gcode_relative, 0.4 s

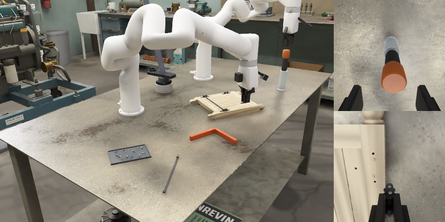R 536 -62 91, 0 1 -100, 86 -51 0, 9. L 556 384 271, 0 0 -100, -2 -100 0, 62. Camera 1088 -1303 596, -58 71 -39, 78 62 -3

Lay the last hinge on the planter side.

T1 G91 G1 X-3.4 Y29.5 Z-9.2 A0.2 B-0.1 C0.5 S0.0
